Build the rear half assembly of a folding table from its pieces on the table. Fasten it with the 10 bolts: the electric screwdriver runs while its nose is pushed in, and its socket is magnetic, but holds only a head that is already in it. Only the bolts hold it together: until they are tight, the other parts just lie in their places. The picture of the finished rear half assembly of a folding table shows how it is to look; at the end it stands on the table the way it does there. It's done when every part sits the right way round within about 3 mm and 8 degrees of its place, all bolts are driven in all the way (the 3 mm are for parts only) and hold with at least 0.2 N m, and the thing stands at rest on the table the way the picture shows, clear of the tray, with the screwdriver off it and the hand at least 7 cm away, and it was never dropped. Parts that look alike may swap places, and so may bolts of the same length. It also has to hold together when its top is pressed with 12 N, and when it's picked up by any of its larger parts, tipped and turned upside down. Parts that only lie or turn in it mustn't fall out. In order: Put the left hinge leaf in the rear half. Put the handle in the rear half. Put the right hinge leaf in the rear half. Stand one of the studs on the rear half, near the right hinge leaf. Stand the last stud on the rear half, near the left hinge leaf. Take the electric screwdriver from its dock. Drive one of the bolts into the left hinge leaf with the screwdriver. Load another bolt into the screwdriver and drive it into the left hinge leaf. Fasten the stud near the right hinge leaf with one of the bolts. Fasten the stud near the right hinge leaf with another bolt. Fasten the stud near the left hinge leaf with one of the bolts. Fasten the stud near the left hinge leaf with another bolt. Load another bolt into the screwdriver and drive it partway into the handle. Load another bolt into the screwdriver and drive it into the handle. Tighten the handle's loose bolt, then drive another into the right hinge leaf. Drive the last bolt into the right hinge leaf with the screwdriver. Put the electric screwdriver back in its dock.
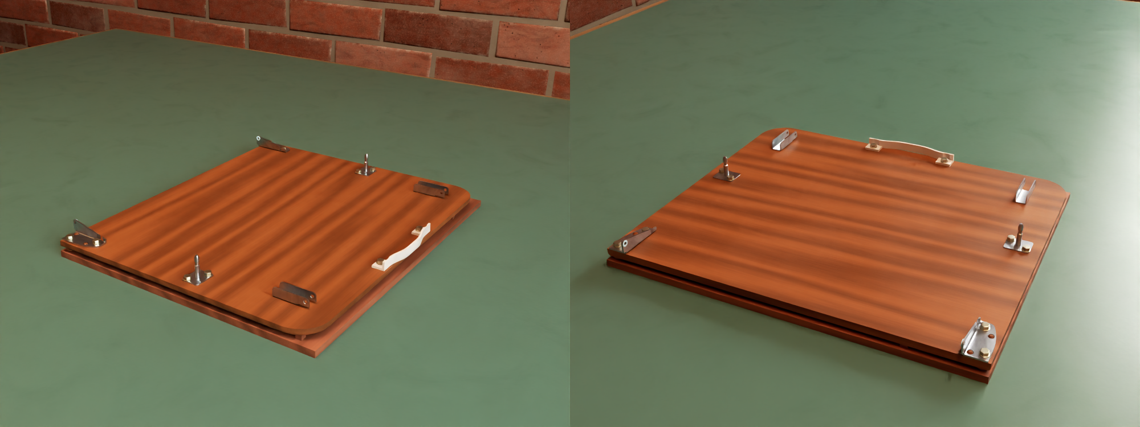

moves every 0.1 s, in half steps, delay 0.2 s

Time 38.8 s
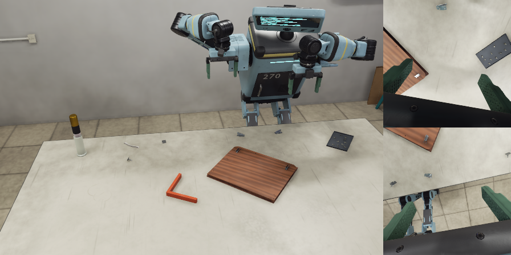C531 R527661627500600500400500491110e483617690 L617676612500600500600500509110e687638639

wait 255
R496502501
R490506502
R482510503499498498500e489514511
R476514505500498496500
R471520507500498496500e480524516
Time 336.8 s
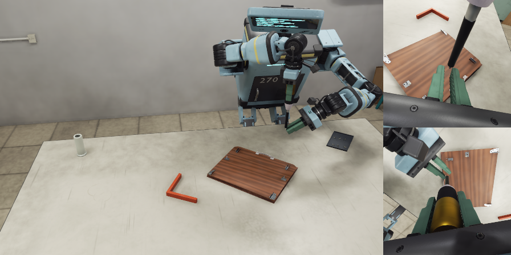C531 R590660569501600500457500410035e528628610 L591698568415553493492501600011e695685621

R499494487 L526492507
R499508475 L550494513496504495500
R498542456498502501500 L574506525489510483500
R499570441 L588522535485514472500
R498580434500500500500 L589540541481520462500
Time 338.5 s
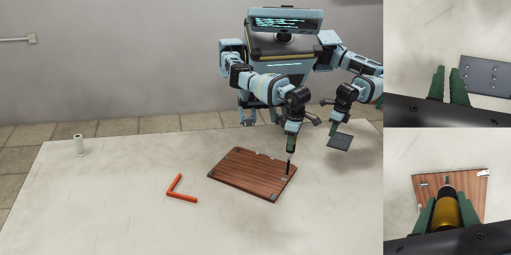C531 R589699539501600500456501410035e545650603 L657729602491600499566507575010e729675642

L509534507
L501514502
hold
hold
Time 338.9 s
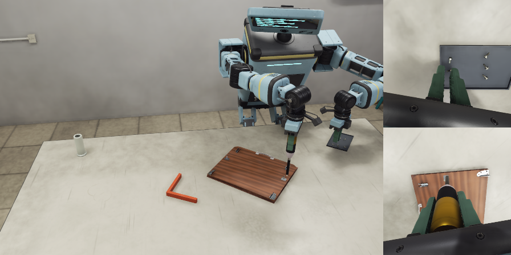C531 R589699539501600500456501410035e545650603 L662739605500600500571500570010e729678643

L500500500
hold
hold
hold
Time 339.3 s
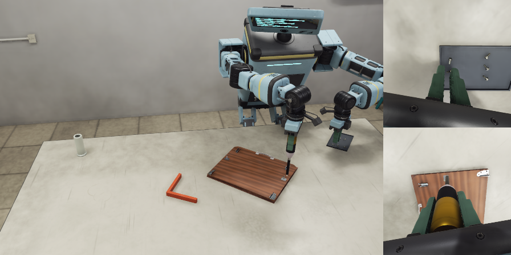C531 R589699539501600500456501410035e545650603 L662739605500600500571500570010e729678643

hold
hold
hold
hold
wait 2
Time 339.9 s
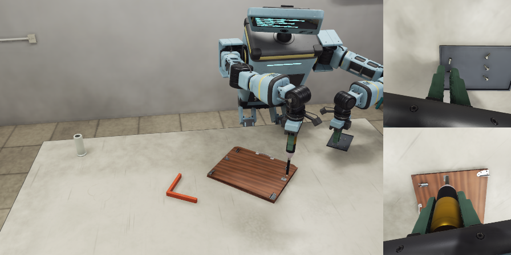C531 R589699539501600500456501410035e545650603 L662739605500600500571500570010e729678643

hold
hold
hold
hold
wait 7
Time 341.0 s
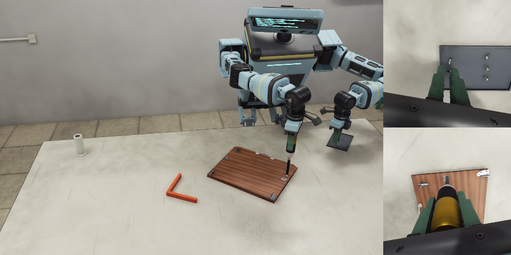C531 R589699539501600500456501410035e545650603 L662739605500600500571500570010e729678643

hold
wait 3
L499500503
R499506503 L491504510500492500500
R495516504 L483510522500482500500e493502494
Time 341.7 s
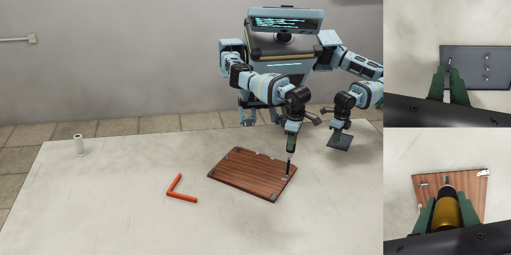C531 R589699539501600500456501410035e545650603 L662739605500600500571500570010e729678643

R493522505 L483516522500482500500
R497522503 L488518513500488500500
R501514502 L494518507
L501516502500498500500
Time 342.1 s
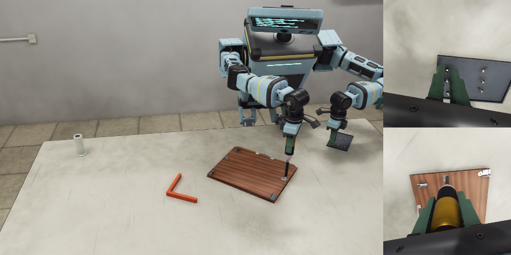C531 R588703540501600500456501410035e543652603 L659742609500600500563500578010e728679642

R500498500 L503514501
L503512501500500500490
hold
L500502500
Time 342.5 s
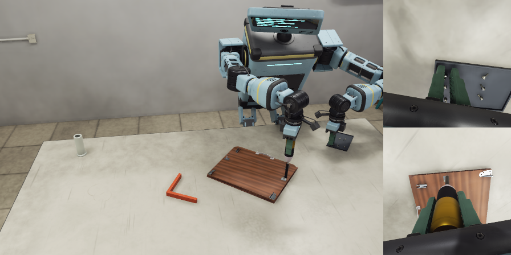C531 R588704540501600500456501410035e543652603 L659745609500600500562500578008e728681643

hold
hold
L501500502500492500500
L504500505500482500500
L507500508500466500500
